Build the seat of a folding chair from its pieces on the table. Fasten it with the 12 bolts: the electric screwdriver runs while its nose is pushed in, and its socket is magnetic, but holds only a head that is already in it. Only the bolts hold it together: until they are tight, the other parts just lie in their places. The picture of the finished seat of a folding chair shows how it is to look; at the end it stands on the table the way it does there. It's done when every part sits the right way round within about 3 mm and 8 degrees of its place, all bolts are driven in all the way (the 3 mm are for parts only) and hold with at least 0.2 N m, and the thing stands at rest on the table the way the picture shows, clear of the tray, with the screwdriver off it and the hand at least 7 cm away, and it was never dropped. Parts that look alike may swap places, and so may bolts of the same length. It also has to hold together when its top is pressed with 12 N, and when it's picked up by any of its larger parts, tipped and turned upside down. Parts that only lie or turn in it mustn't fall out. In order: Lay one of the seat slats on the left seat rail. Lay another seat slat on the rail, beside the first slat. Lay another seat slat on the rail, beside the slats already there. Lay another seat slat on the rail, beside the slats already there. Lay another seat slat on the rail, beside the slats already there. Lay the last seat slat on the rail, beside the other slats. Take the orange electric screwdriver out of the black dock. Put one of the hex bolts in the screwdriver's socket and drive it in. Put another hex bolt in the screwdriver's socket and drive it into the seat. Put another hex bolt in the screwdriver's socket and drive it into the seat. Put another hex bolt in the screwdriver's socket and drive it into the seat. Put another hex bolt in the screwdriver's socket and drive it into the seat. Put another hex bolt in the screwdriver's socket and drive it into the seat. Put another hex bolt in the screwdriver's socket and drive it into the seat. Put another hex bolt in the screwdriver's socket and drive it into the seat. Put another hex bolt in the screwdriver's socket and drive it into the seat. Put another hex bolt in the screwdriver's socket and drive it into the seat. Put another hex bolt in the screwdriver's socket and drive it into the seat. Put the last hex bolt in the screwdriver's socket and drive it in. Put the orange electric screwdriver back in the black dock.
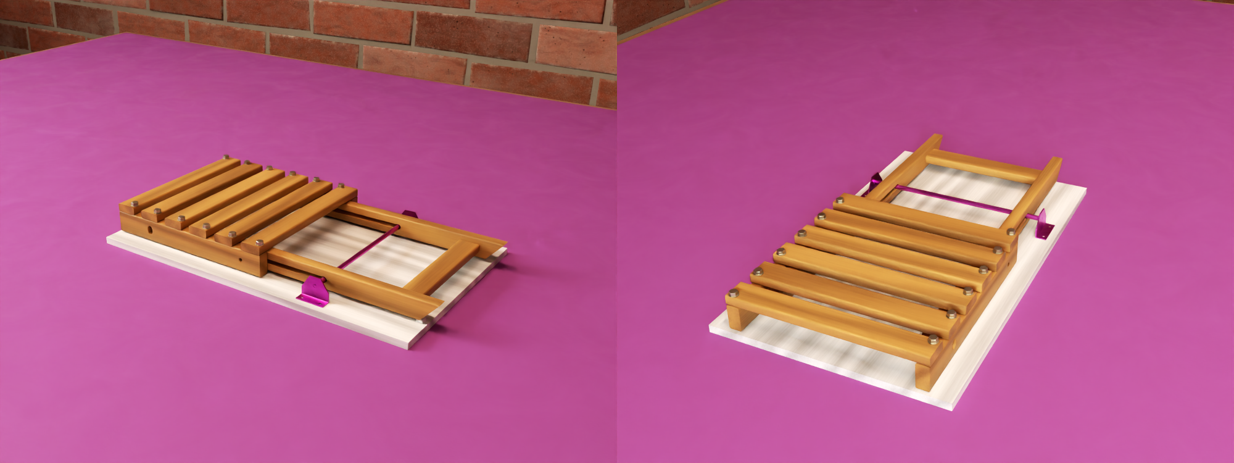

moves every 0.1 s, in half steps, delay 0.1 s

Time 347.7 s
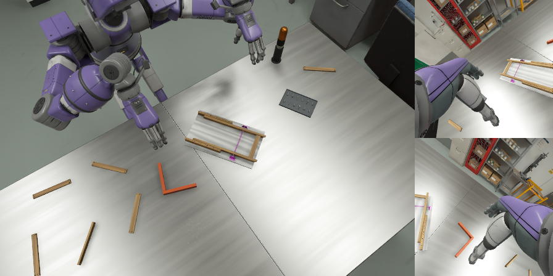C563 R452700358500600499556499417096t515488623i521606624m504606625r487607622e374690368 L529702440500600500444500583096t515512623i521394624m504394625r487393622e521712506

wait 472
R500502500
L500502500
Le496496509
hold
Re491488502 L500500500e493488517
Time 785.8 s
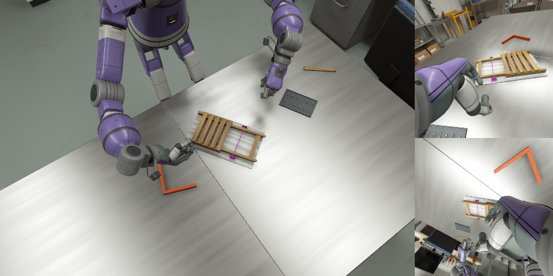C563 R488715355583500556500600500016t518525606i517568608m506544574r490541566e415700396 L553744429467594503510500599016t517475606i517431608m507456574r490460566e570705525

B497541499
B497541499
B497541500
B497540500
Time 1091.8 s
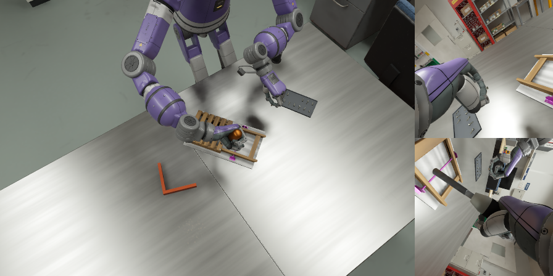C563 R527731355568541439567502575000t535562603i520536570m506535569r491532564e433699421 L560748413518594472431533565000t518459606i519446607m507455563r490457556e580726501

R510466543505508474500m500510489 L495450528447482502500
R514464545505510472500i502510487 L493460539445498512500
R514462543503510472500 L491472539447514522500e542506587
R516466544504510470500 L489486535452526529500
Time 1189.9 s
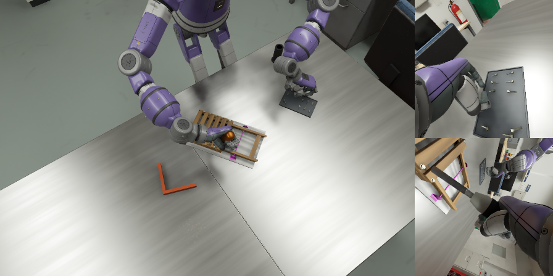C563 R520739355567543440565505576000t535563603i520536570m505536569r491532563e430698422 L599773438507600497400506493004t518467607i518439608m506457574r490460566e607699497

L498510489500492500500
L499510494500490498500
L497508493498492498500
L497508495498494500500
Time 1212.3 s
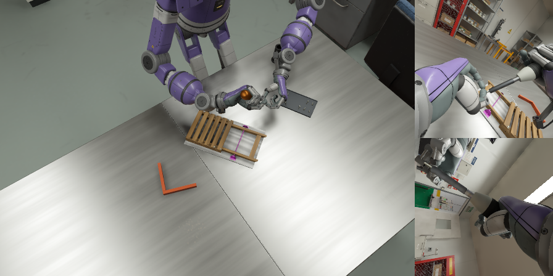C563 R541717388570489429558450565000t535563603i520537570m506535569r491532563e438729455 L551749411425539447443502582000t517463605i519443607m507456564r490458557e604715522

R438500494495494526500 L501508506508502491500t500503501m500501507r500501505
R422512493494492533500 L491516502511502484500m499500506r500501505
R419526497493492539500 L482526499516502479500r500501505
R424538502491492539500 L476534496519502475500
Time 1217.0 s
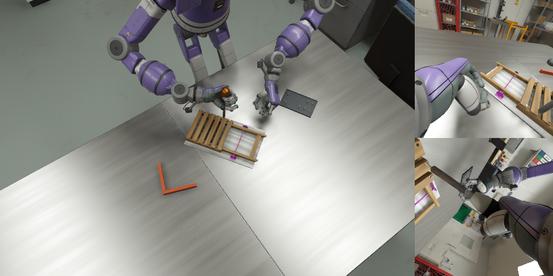C563 R521732397574503433567505574000t535563603i520537570m505536569r491532563e412710453 L545762411441570461445499583002t517466606i518440608m506457574r490459566e606705504

Rm501509487
hold
R500502500
hold
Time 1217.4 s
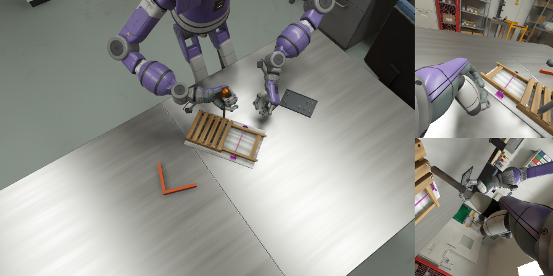C563 R521732397574503433567505574000t535563603i520537570m506535569r491532563e412710454 L545762411441570461445499583002t517466606i518440608m506457574r490459566e606705504

hold
hold
Rm500510487
Re497492493
hold
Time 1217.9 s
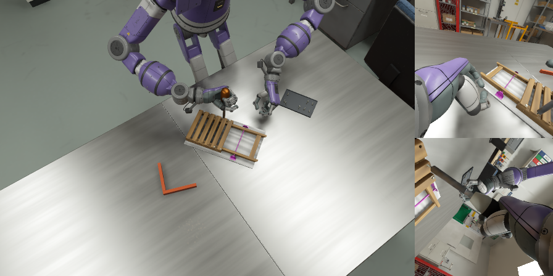C563 R521732397574503433567505574000t535563603i520537570m506536569r491532563e412710453 L545762411441570461445500583002t517466606i518440608m506457574r490459566e606705504

hold
Rm499509488
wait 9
Ri502509486
Rm500510487
hold
hold
hold
hold
hold
Ri501509486
hold
hold
hold
hold
Rm501510488
hold
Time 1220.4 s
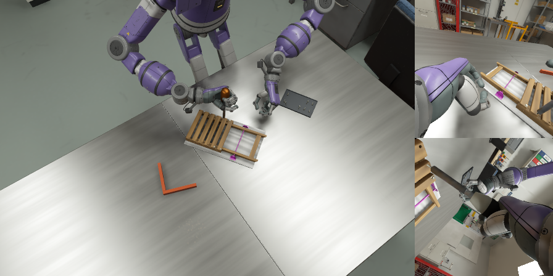C563 R521733397574503433567505574000t535563603i520537570m506536569r491532563e412709453 L545762411441570461445499583002t517466606i518440608m506457574r490459566e606705504

hold
hold
hold
Rm500509487
hold
hold
hold
Rm499510488
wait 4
R502502500
R502506500500500500500
R500508500
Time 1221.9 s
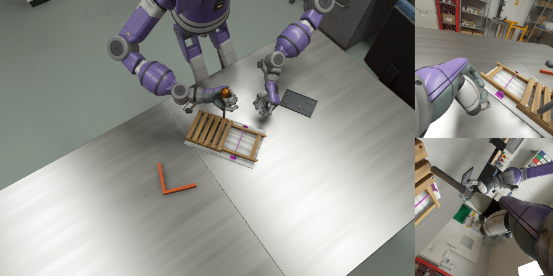C563 R522733397574503433567505574000t535563603i520537570m505536569r491532563e413710453 L545762411441570461445499583002t517466606i518440608m506457574r490459566e606705504

R500508500498500498500m500509487
R500510500
R500508500
hold
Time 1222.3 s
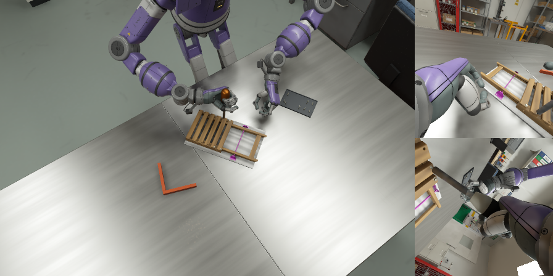C563 R521734397574503433567505574000t535563603i520536570m505535569r491532563e413710453 L545762411441570461445500583002t517466606i518440608m506457574r490459566e606705504

hold
R500506500
hold
hold
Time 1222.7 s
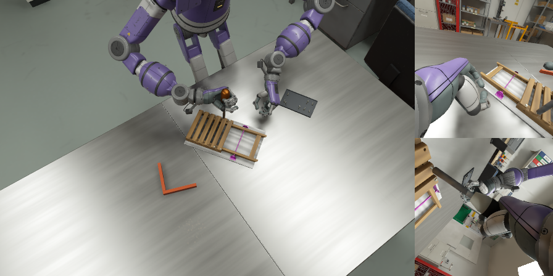C563 R521734397574503433567505574000t535563603i520536570m505535569r491532563e413710453 L545762411441570461445499583002t517466606i518440608m506457574r490459566e606705504

R500506500
Rm501510487
hold
R500508500
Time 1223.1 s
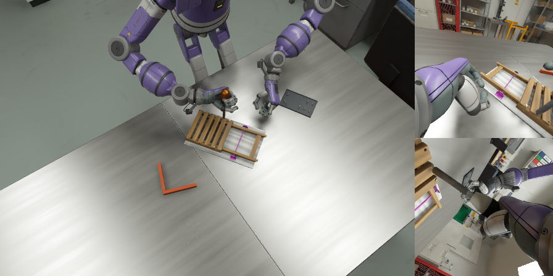C563 R521734397574503433567505574000t535563603i520537570m506536569r491532563e413710453 L545762411441570461445500583002t517466606i518440608m506457574r490459566e606705504

hold
R500506500
Rr500512490
hold
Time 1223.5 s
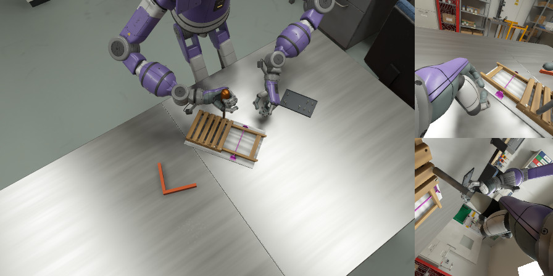C563 R521734397574503433567505574000t535563603i520537570m506536569r491532563e413710453 L545762411441570461445500583002t517466606i518440608m506457574r490459566e606705504

hold
R500508500m500509487
Rr499512490
hold
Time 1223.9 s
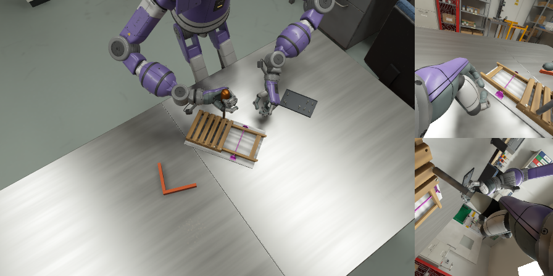C563 R521735397574503433567505574000t535563603i520537570m506535569r491532563e413711453 L545762411441570461445500583002t517466606i518440608m506457574r490459566e606705504

hold
hold
hold
Rm499510488
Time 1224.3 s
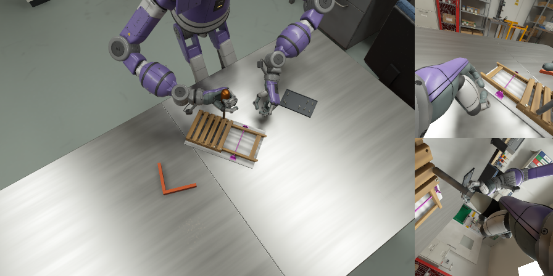C563 R521735397574503433567505574000t535563603i520537570m506535569r491532563e413711453 L545762411441570461445500583002t517466606i518440608m506457574r490459566e606705504

hold
R500508502r498512490
Ri502509486
hold
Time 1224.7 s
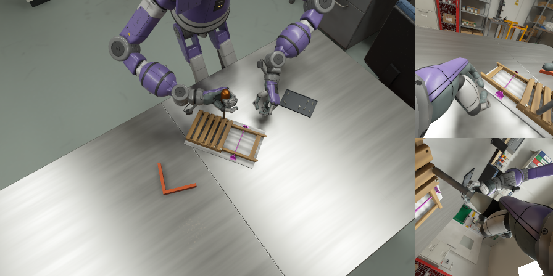C563 R521735397574503433567505574000t535563603i520536570m505536569r490532563e413711454 L545762411441570461445500583002t517466606i518440608m506457574r490459566e606705504

R500506500
Rm500509487
R500508500
Rr499512490
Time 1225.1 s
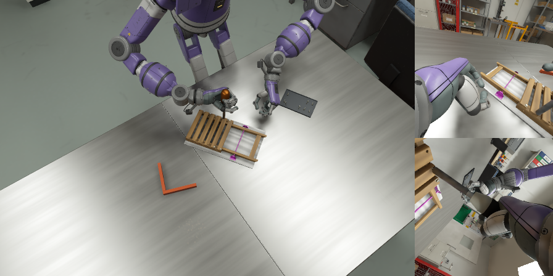C563 R521735397574503433567505574000t535563603i520536570m505535569r490532563e413711454 L545762411441570461445500583002t517466606i518440608m506457574r490459566e606705504

hold
hold
Rm501510487
hold
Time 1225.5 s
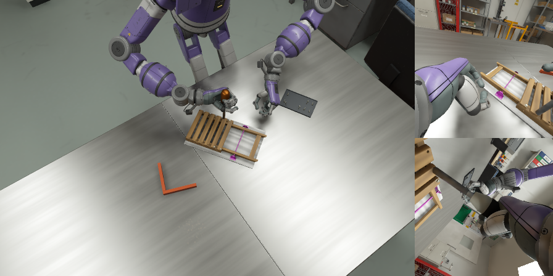C563 R521735397574503433567505574000t535563603i520536570m505536569r491532563e413711454 L545762411441570461445500583002t517466606i518440608m506457574r490459566e606705504

hold
R500508500
Ri501509486
Rr500512490
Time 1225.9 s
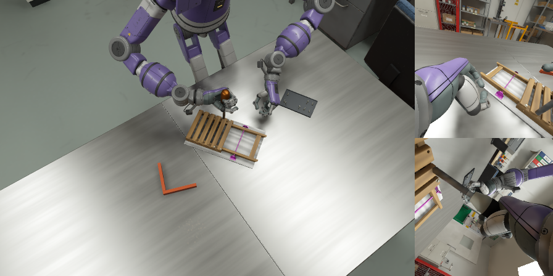C563 R521735397574503433567505574000t535563603i520536570m506536569r491532563e413711454 L545762411441570461445500583002t517466606i518440608m506457574r490459566e606705504

hold
hold
hold
Rr499512490
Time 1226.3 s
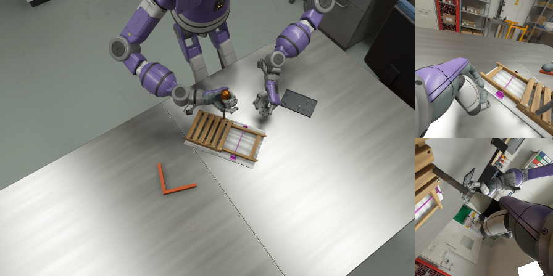C563 R521735397574503433567505574000t535563603i520537570m506536569r491532563e413711454 L545762411441570461445500583002t517466606i518440608m506457574r490459566e606705504

Rm500509488
R500508500
hold
hold
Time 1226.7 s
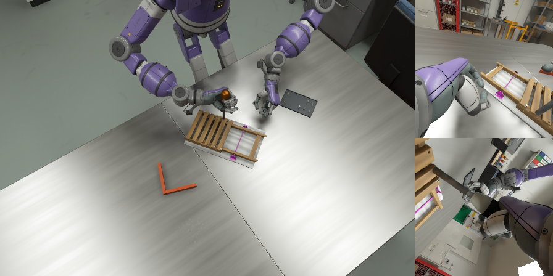C563 R521735397575503434566505575000t535563603i520537570m506536569r491532564e413711454 L545762411441570461445500583002t517466606i518440608m506457574r490459566e606705504

hold
Rm499509487
hold
hold
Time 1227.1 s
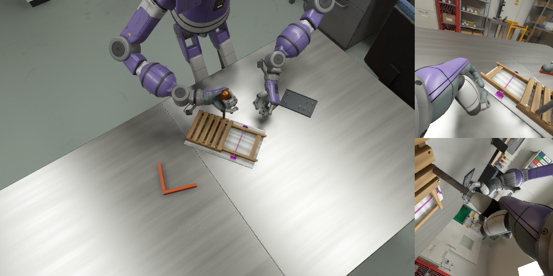C563 R521735397574503433567505574000t535563603i520537570m505536569r491532563e413711454 L545762411441570461445500583002t517466606i518440608m506457574r490459566e606705504

Rr498512490e503506505
Rt499503498
Rt499504498
Rm500509487
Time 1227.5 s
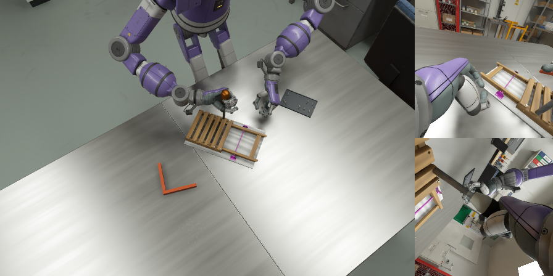C563 R521735397574503433567505574000t535563603i520537570m505536569r490532563e413711453 L545762411441570461445500583002t517466606i518440608m506457574r490459566e606705504

Rt499505497
hold
Ri502509486r499512490
Rt499505497m501509487
hold
Rt499503498
Rt499502499
Rr500512490
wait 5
Rm500509487
Rr499512490
Ri501509486
hold
hold
Rm499509487r498511490
hold
Rt499503498
Rt499504498
hold
Rt499505497
Rm500510487
hold
Rt498505497r500512490
hold
Rt498506496m501510488
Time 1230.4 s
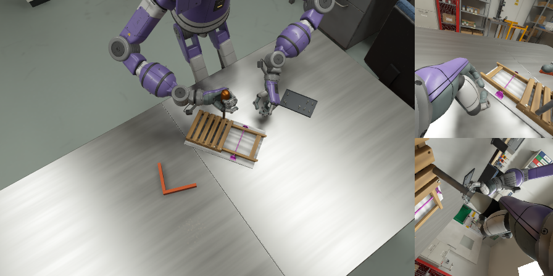C563 R521735397574503433567505574000t535564603i520537570m505536569r491532563e413711453 L545762411441570461445500583002t517466606i518440608m506457574r490459566e606705504

hold
L504498503499498496500
R500506498500500500500 L511494508500494492500
R503504494506500501500t498506496 L523486517501488484500
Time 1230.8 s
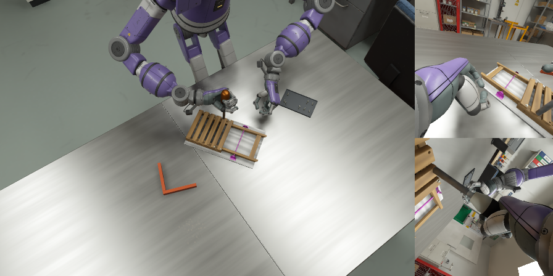C563 R522735396574504433566505575000t535564602i520537570m506536569r491532563e413710453 L547762413444573459443502582002t517466606i518440608m506457574r490459566e607705505

R504504489510500502500t499503498i502509486 L536476525503480474500e515486507
R507506483515500505500t500501499 L551470530509476465500t500501500i500499500
R508510477521502506500t500501500m500509487 L570468530518478459500
R511514474525502507500 L585470522530486459500e528440483
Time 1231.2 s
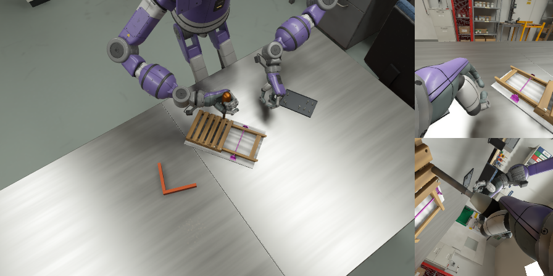C563 R523736393574514434567499575000t535563603i520536570m506536569r491532563e413707446 L557757418467584458433511574003t517467606i518439608m506457574r490459566e610701506

R509516473525500507500 L595476514540500463500
R509514473525500509500 L602488507544514470500
R509512475523500506500r498512490 L603504505543528476500e531422498
R510508480521502506500 L607516506533538478500
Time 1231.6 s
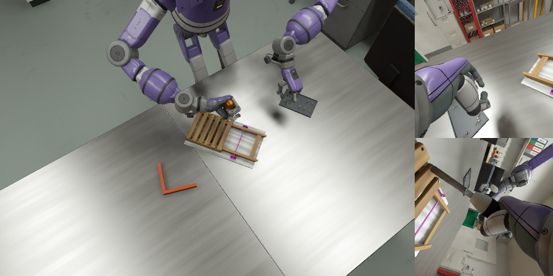C563 R524740388573529438567490574000t536563603i520536570m506535569r491532563e416703439 L578755421486598485441504581004t517467606i518439608m506457574r490459566e617686503

R507502483517500505500 L604524508518544481500
R504494489511500504500 L595536514507542483500e520474534
R501488492507500503500 L579544515499536485500
R501486496506500501500m499510487 L557550513496526489500
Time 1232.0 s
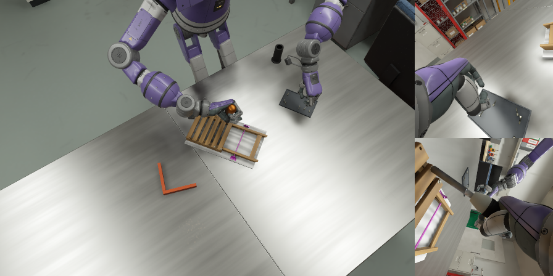C563 R526740385572536440567486572000t536563603i520536570m506535569r491532563e417701435 L599763423497600495469504595004t517467606i518439608m506457574r490459566e621680509

R500484498504500501500i501509486 L533552506495514495500
R498486500r499512490 L518548501496508497500
R498492500502500502500 L504536499
L500524498
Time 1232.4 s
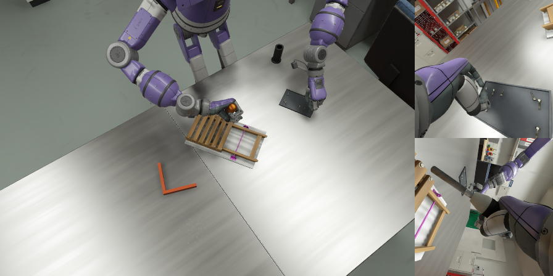C563 R525737385572537441567485572000t535563603i520536570m505535569r491532563e417699434 L602771424498600493475506597004t517467606i518439608m506457574r490459566e620684510

hold
L498504498
L498502500
Rm500510488
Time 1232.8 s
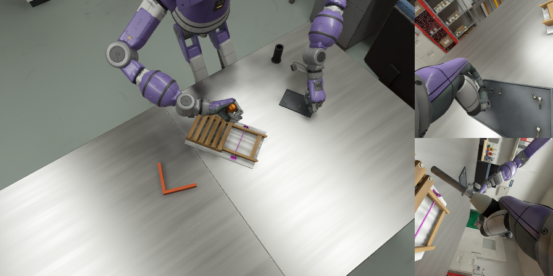C563 R525738385572537441567485572000t535563603i520536570m505535569r491532563e417699434 L602773423498600493475506596004t517467606i518439608m506457574r490459566e619686510

hold
R500498502
hold
hold
hold
hold
hold
hold
Rm501509487
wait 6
Rm500510488
hold
Rr499512491
hold
Rm499509487
hold
hold
hold
hold
hold
Rr499512490
hold
hold
hold
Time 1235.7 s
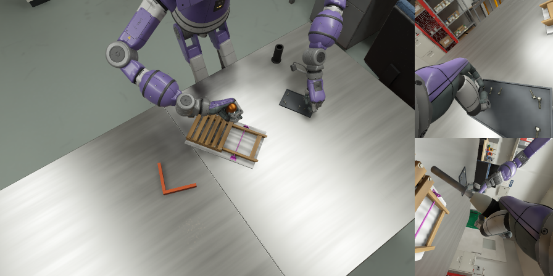C563 R525737385572537441567485572000t536563603i520537570m506536569r491532563e417699434 L602773423498600493474506596004t517467606i518439608m506457574r490459566e619686510

hold
Rm500510487
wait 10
Rm501510488
hold
hold
hold
hold
Rm500509487 L498502500
L494506501
L492508500500498500500
L490510500
L492510499
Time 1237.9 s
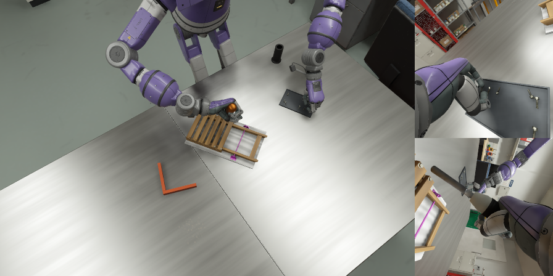C563 R525737385572537441567485572000t536563603i520536570m506535569r491532563e417699434 L601774423498600493474506596004t517467606i518439608m506457574r490459566e618688510

Rm499509487 L496510499
L500510500e497502495
L500512500
L498512498498500500500
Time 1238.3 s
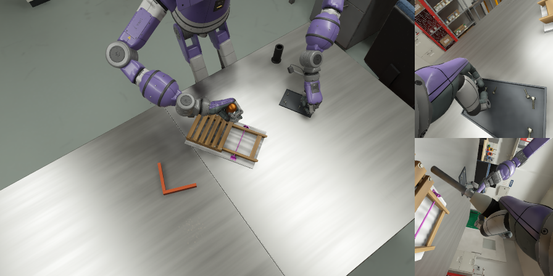C563 R525737385572537441567485572000t535563603i520536570m505535569r491532563e417699434 L600776423498600493474506596004t517467606i518439608m506457574r490459566e618688509

L498514500
L500500500500500500500
hold
Lt501502501
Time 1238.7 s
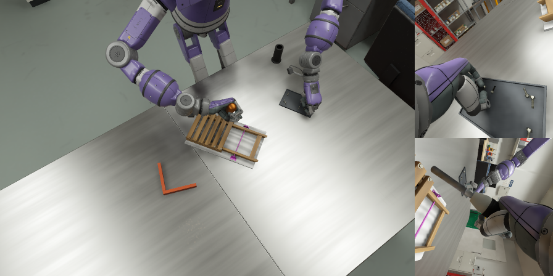C563 R525738385572537441567485572000t535563603i520536570m505535569r491532563e417699434 L600777423498600493474507596003t517466606i518439608m506457574r490459566e617689509

hold
Lt501501501
hold
Rm500510488
L500502500498500500500t500501501
L500504500492500499500
L500506502491500496500t500499500
